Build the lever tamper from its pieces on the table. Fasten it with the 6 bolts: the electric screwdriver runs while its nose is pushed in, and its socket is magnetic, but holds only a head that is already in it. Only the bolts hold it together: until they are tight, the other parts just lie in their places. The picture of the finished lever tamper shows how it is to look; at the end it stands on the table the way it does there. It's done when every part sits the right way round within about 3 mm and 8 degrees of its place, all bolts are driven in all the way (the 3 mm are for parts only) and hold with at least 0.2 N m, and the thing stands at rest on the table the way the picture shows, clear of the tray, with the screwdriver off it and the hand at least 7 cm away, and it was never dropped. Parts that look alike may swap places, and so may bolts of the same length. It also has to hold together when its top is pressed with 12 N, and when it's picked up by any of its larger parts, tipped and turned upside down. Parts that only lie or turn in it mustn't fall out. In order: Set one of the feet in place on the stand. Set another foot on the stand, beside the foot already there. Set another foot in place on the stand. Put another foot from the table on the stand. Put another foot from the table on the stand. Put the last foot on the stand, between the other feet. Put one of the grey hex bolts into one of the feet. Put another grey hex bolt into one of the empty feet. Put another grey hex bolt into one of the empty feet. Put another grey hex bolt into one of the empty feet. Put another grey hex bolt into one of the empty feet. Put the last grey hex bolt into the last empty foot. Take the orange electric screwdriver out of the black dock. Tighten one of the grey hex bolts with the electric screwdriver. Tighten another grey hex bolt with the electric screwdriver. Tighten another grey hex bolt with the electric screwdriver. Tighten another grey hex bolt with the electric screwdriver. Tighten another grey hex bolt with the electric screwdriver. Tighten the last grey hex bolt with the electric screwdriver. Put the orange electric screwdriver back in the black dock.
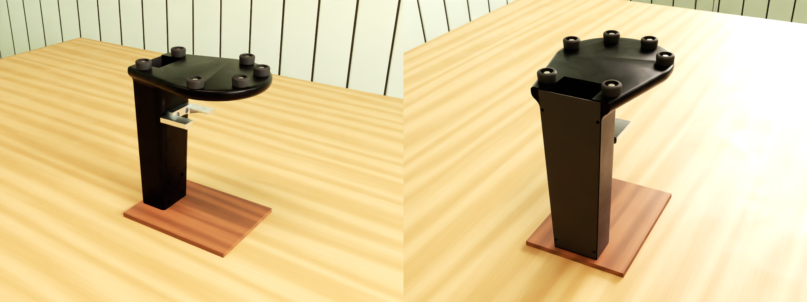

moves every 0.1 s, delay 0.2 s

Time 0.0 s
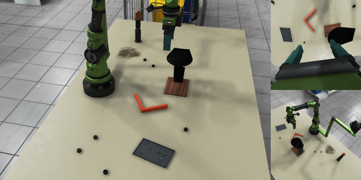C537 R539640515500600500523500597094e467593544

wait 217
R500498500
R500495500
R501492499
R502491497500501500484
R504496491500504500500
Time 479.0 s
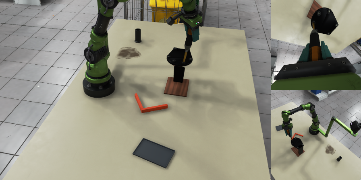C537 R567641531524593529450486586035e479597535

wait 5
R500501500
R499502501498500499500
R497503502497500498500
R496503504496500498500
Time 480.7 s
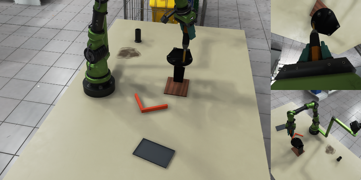C537 R564641534532593519450499587035e470594541

hold
R500504501
hold
hold
R500503500500500500500
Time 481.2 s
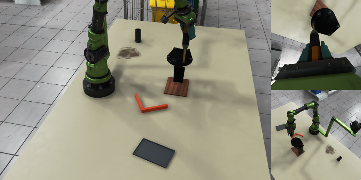C537 R564641534532593519450500587035e470594541

hold
hold
R500504500
hold
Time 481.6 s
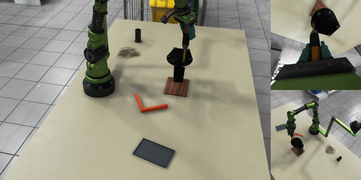C537 R564641534532593519450500586035e470594542

hold
R500504500
hold
hold
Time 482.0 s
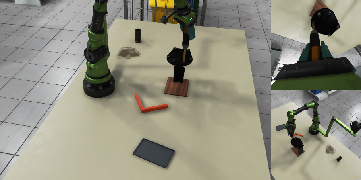C537 R564641534532593519450500586035e470594542

hold
hold
hold
hold
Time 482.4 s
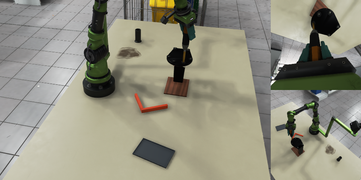C537 R564641534532593519450500586035e470594542

hold
hold
hold
R500504500
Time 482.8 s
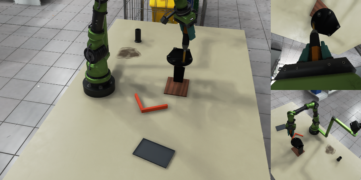C537 R564641534532593519450500586035e470594542

hold
R500504500
hold
R500504500
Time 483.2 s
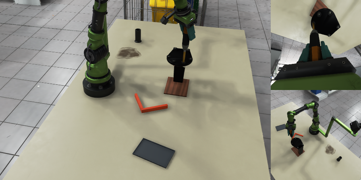C537 R564642534532593519450500586035e470594542

hold
R500504500
hold
R500504500
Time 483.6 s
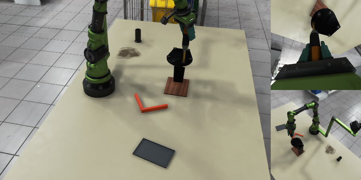C537 R564642534532593519450500586035e470594542

hold
R499504500
hold
hold
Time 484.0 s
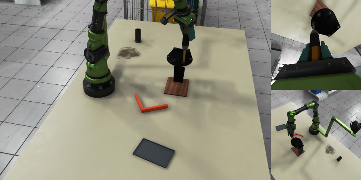C537 R564642534532593519450500586035e470594542

hold
hold
hold
hold
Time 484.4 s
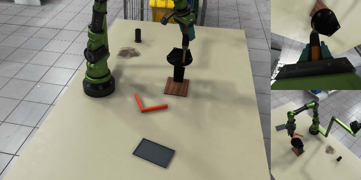C537 R564642534532593519450500586035e469594542

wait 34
R500503500
R500501500
R500498499
R500494499
R501489499500500501500
